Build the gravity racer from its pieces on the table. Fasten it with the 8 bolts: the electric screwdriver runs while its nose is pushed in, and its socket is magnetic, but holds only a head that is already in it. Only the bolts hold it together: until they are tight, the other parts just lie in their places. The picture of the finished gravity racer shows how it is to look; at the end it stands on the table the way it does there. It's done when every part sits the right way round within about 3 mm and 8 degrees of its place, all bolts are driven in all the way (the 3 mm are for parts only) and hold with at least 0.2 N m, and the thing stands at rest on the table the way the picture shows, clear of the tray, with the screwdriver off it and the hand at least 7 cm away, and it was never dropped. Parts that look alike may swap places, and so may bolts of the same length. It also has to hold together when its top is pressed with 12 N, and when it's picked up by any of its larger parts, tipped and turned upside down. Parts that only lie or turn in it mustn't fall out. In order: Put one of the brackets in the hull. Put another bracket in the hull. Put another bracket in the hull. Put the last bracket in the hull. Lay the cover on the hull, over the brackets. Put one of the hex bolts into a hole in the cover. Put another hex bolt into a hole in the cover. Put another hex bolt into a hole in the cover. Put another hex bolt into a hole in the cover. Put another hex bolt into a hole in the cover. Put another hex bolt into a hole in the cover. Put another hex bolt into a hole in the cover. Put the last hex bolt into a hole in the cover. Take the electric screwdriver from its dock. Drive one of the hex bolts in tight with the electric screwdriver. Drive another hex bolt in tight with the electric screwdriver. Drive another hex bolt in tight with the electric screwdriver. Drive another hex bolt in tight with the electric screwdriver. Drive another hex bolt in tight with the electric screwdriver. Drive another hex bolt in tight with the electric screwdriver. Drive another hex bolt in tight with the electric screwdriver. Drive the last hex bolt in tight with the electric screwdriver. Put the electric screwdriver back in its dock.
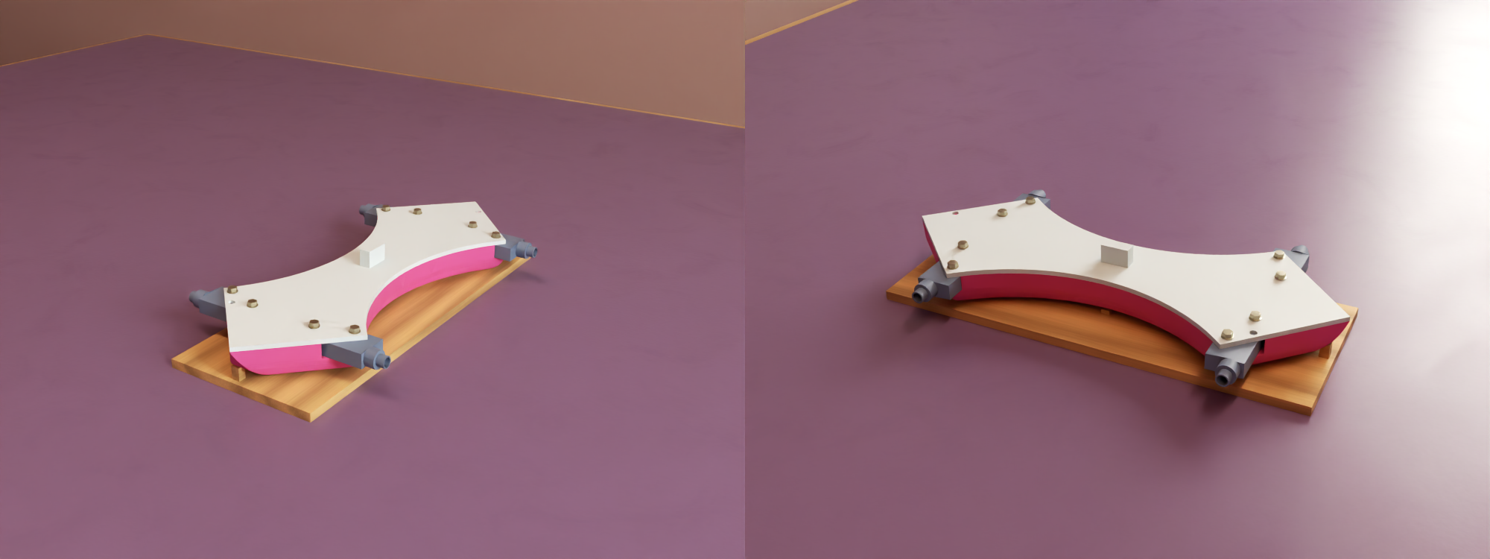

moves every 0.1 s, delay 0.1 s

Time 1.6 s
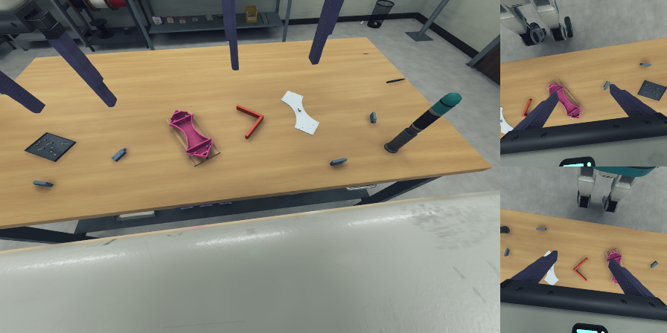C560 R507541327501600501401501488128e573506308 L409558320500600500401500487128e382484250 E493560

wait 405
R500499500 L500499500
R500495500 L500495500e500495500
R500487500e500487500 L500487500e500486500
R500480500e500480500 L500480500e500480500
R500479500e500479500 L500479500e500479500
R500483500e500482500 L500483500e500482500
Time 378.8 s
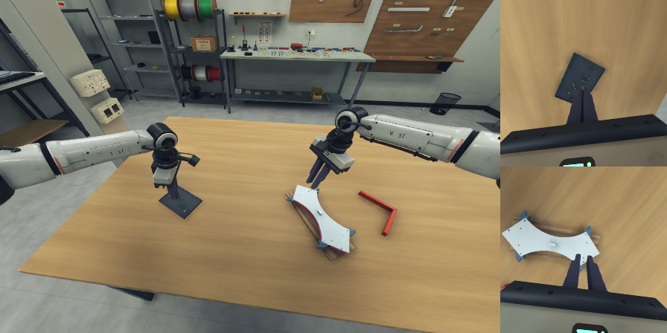C544 R556620351484599501460493591016e607542288 L432629344485599499506500400002e397546288 E500544

R448493482496512520500 L553490491500501486500
R447496482495512520500 L554493492500501486500
R448497482494511520500e504512496 L554494492500501486500
R448496482493510520500 L555494493500501486500
R449498484492510519500 L555494493501501486500e510505506
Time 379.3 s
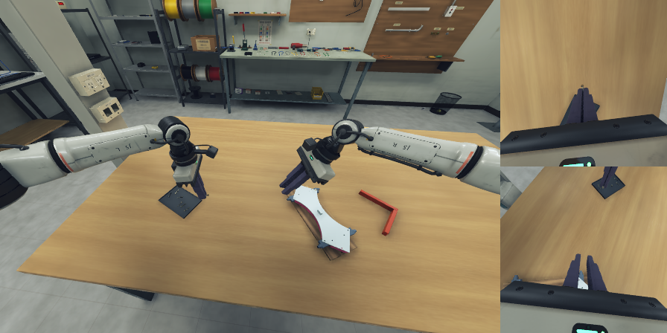C544 R528616341449586500485491598016e611547284 L462624339511599499504499400002e399547290 E500544

R452502486493509517500 L555494492501501486500
R460506488494507514500 L553497492501501487500
R473507493496504509500 L550500494500501488500
R485505496498502505500 L542502496500501490500
R494503499 L529503497501501493500
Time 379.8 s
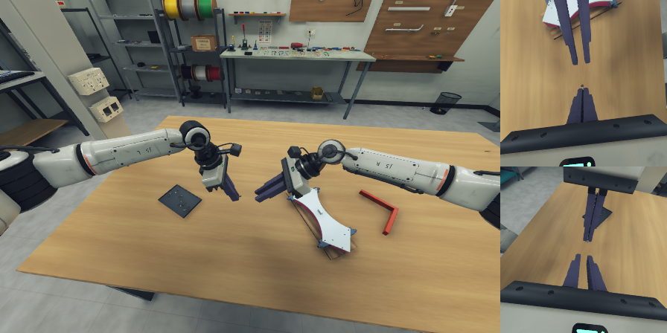C544 R509617334429570498498501600016e612556285 L496621334535594500503499400002e412552292 E500544

L517503498
R500500500
hold
hold
hold
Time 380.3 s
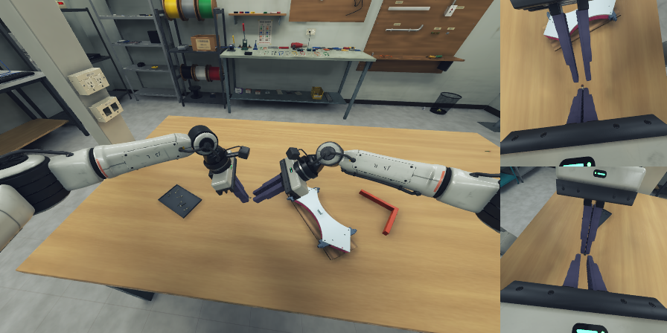C544 R509617334429570498498501600016e612557285 L500622334538593501502500400002e413553292 E500544

hold
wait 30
R498501500500500502500
R496503501501501503500
R494504502501501503500
R492504502
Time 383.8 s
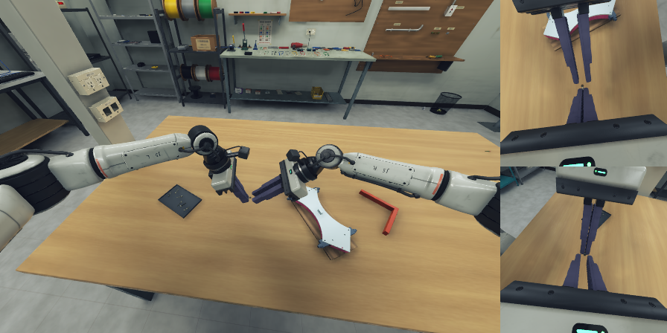C544 R507619334426568499498500600016e612558284 L500622334538593501502500400002e413553292 E500544

R493504501500500501500
R496503501
hold
hold
R500500500500500500484
hold
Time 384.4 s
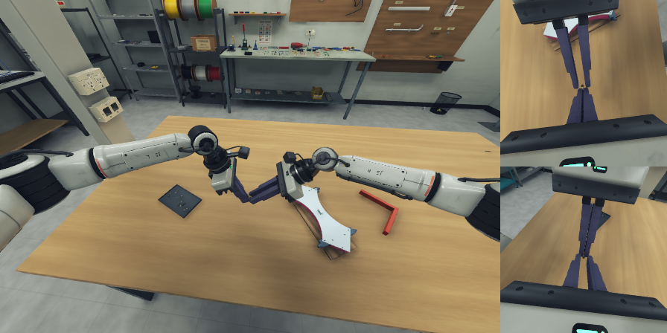C544 R505620335426567499498500600016e610560285 L500622334538593501502500400002e413553292 E500544

hold
hold
hold
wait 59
L500500499500500499514
L500500499500500499512
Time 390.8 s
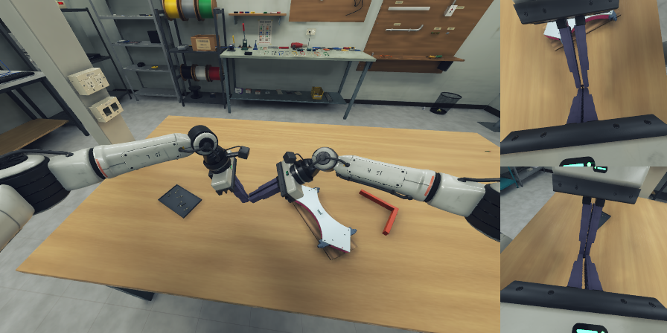C544 R505620334426567499498500600006e610560285 L500622334538593501502500400002e413553292 E500544

hold
hold
hold
R500500500
L500500501
R503502500 L499498501
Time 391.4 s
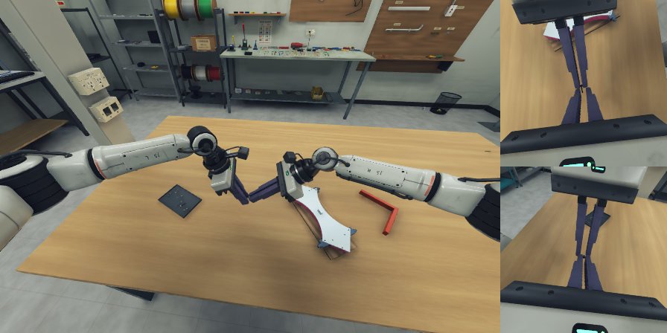C544 R505620335426567499498500600006e610560285 L500622333538592501502500400014e413553292 E500544

R508505499 L497494500500500500516
R518509498500500497500 L491486501500500501500
R530512497501499492500 L485478502499499503500
R541512494502498488500 L474478504499498504500
R548509490502497486500e519480489 L463483506499497506500
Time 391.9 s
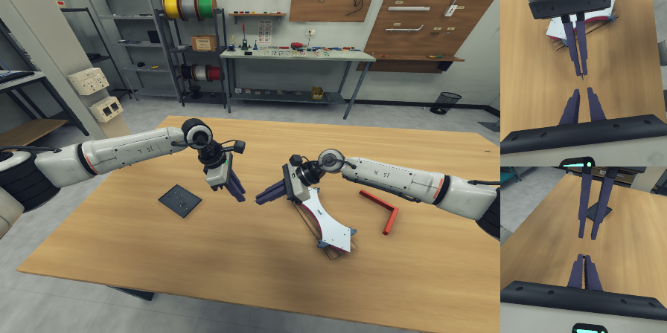C544 R516624334431573499497498600006e616557282 L495615334536593501503499400030e409548291 E500544

R551503486502496484500 L455493509499497507500
R552498485502496483500 L450503511499497508500
R552496483501497483500 L447509513499497508500
R553495483501497483500 L447512514499497508500
R553494483501496483500 L448514513499497508500
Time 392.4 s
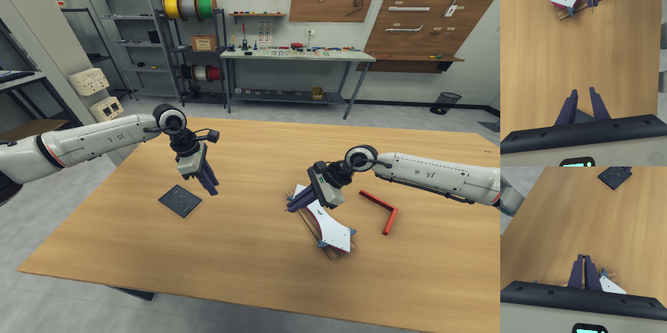C544 R538625327453588501493495600006e621548274 L468614340524597500507499400030e398546289 E500544

R552493483500496483500 L448513513499497508500
R551494483500496483500 L448513513500497509500
R551496482500496483500e510487484 L449515513500496509500
R548500482500496483500 L455519511500496508500
R544506484500497485500 L463524509500497507500
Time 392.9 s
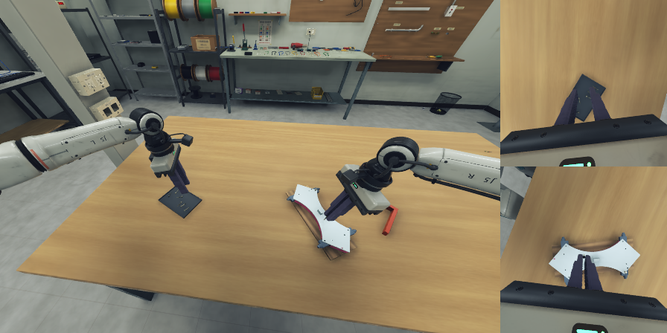C544 R567622318483599500484497599006e629541263 L439622347509600500514498401030e393546285 E500544

R533511488499498489500 L475526506500498505500
R519511493499498493500 L487520504501499504500
R509508496500499496500 L495513501
L498505501
hold
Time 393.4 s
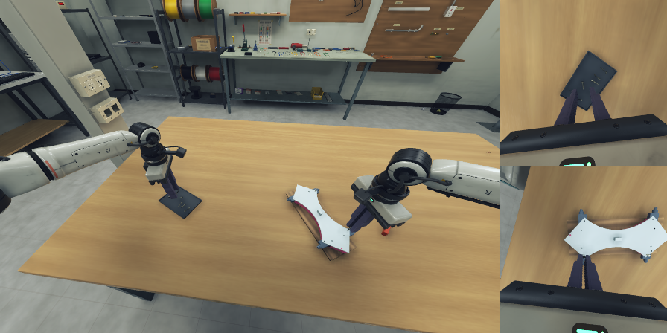C544 R582627312501600500480500598006e632541258 L427634350501600500517500402030e394550285 E500544

hold
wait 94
L500501500500500500479
L500503500
R501501501 L501507500
R502502502 L501511500
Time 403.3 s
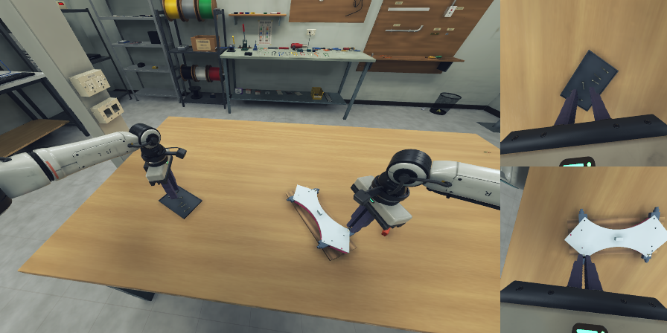C544 R582627312501600500480500598006e632541258 L427635350501600500517500402030e394551285 E500544

R503503503 L500512499
R504504504 L500509499
R503503503 L501506500
R502502501
L500501500
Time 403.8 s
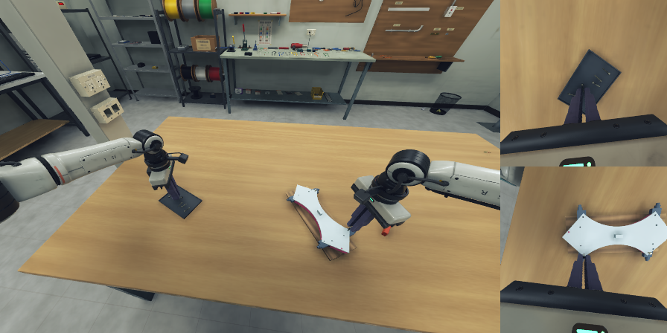C544 R584629314501600500480500598006e631542258 L427640350501600500517500402007e395553286 E500544

R500500500
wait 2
R500501500 L499501500
R500503500500500501500 L499503500500500501500
R500503500 L499503500
R500502500 L500502500
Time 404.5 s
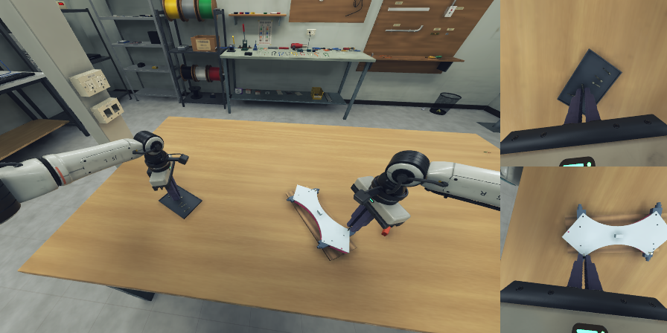C544 R584629314500600500480500598006e631542258 L427640350500600500517500402007e395553286 E500544

R500502501 L500502500
R500502501 L500503500
R500502500 L500503500
R500503500 L500502500
L500502500
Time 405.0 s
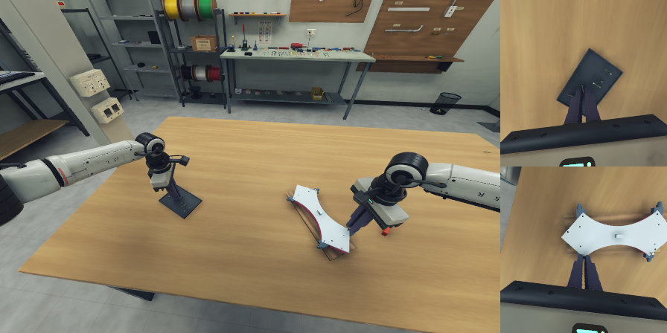C544 R584631314500600500480500598006e631542259 L427642350500600500517500402007e395554286 E500544

R500502500 L500503500
R500502500
R500503500 L500504500
L500505500
R500502500
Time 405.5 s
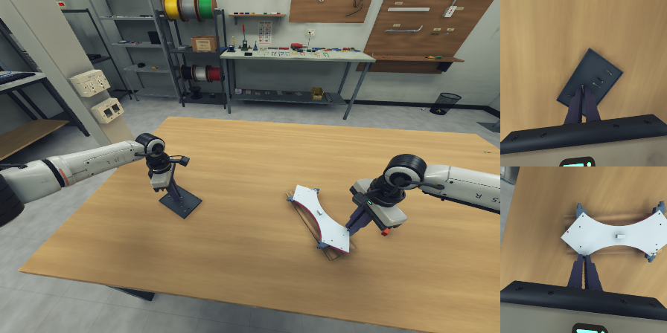C544 R584632314500600500480500598006e631543259 L427642350500600500517500402008e395554286 E500544

hold
hold
hold
hold
Re501521493 Le500510499
